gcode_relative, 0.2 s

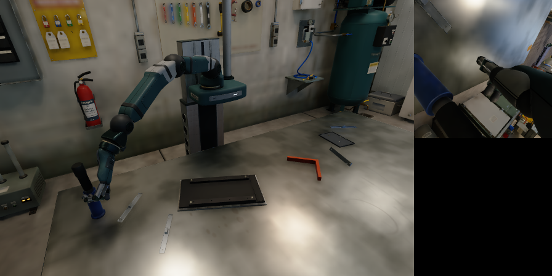R 542 -692 151, -8 -89 -45, 91 12 -40, 0, tips 65 96 80, 23 81 105, 5 84 111. Base. Camera 1212 -543 600, -81 35 -47, 42 91 -5

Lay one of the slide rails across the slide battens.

G91 G1 X8.2 Y28.3 Z1.9 A-0.1 B0.9 C2.2 S0.0
